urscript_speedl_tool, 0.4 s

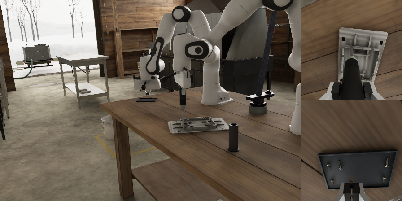R -52 467 2103, 0 100 0, -96 0 26, 2. L 140 316 1427, -3 100 -1, -13 0 99, 32. Camera 523, -2 24 97, 100 6 0

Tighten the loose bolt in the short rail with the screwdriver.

speedl(in_tool([0.000, 0.000, 0.000, 0.00, 0.00, 0.00]), a=5) # right
rq_move(255) # right
speedl(in_tool([0.000, 0.001, 0.001, 0.00, 0.00, 0.00]), a=5) # left
rq_move(254) # left
